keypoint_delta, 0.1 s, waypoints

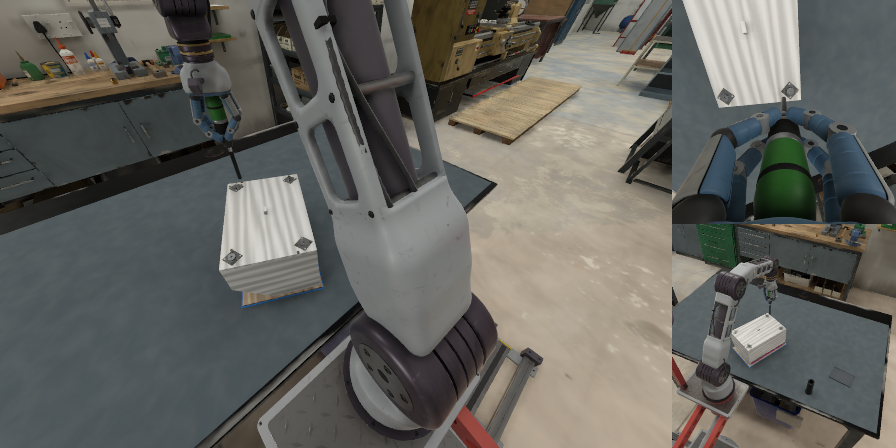R -277 251 561, -1 100 0, -98 -1 -19, 4, tips 19 -10 145, 18 10 145, -18 12 145, -18 -11 145. Base. Camera 570, 0 72 70, 100 0 0

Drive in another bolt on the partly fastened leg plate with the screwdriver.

R501500495496500499504500501t496525484i505464475m505462473r505538473 B500499500
